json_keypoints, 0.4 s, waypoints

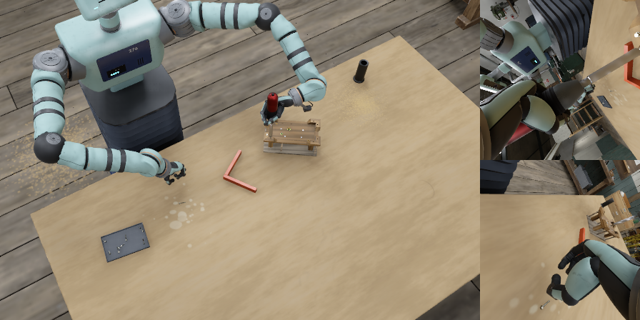R 477 -23 65, 17 -10 -98, -19 97 -13, 5, tips 15 27 90, 15 53 91, 5 36 62. L 526 312 234, 48 -82 -32, 86 51 -3, 0, tips 12 -34 102, 17 -39 103, 5 -35 101. Base. Camera 1260 -231 1492, -44 27 -86, 51 86 0
{"right": {"points": [455.9, -10.9, 182.3, 479.2, -35.1, 66.4, 474.5, -10.7, 63.1], "thumb": [14.7, 26.8, 89.9], "index": [15.0, 52.6, 91.4], "middle": [5.0, 36.4, 62.0]}, "left": {"points": [468.4, 409.6, 273.1, 534.2, 316.7, 233.9, 517.0, 306.4, 234.6], "thumb": [12.3, -34.1, 101.9], "index": [17.5, -38.8, 102.9], "middle": [4.9, -35.1, 101.3]}, "base": [0.0, 0.0, 0.000]}

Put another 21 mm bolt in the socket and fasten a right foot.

{"right": {"points": [455.8, -11.0, 182.4, 479.2, -35.1, 66.5, 474.4, -10.7, 63.2], "thumb": [14.8, 27.4, 89.9], "index": [14.8, 51.8, 91.2], "middle": [4.9, 36.6, 61.7]}, "left": {"points": [467.7, 409.6, 270.0, 533.4, 316.8, 230.1, 516.2, 306.6, 230.8], "thumb": [13.4, -56.2, 91.7], "index": [15.5, -20.1, 91.1], "middle": [4.1, -32.4, 99.6]}, "base": [0.0, -0.1, 0.000]}
